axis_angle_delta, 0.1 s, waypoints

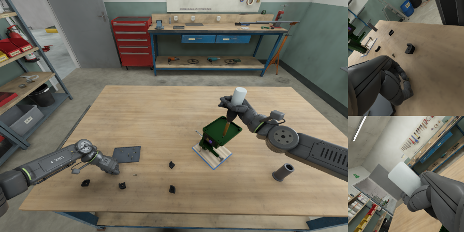R 520 -170 379, 34 94 3, 94 -34 3, 0, tips 15 44 98, 17 47 104, 4 37 100, -11 43 103, -24 61 92. L 428 305 -4, 0 0 -100, 16 99 0, 0, tips 15 -31 89, 16 -48 90, 5 -36 59, -8 -35 52, -18 -34 47. Base. Camera 136 0 677, 72 0 -69, 0 -100 0

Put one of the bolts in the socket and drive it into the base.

right position: 0.0 0.0 0.0; rotation: 0.12 -0.87 0.48 0.4; thumb: 0.8 2.8 -2.3; index: -0.1 -2.8 -1.7; middle: 0.0 0.0 -0.1; ring: 0.1 -0.3 -0.1; little: 0.0 0.0 0.0
left position: 0.0 0.0 -0.2; rotation: 0.21 -0.09 0.97 0.6; gripper: 0.3; thumb: 0.0 0.2 0.1; index: -0.1 -0.4 0.2; middle: 0.0 0.0 0.3; ring: 0.0 0.1 0.2; little: 0.0 0.1 0.2
